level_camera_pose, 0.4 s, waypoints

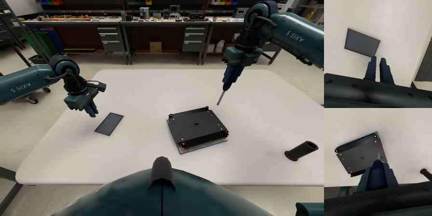R 281 254 420, 0 100 0, 99 0 17, 29. L -298 371 339, 0 100 0, -17 0 -99, 10. Base. Head 0 45. Camera 1303, 0 71 71, 100 0 0
R570563355500600500599500517029 L425593335500600500483500401010 B500500500 E500500

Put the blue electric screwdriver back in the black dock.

R574557335499600499599501517000 E501500
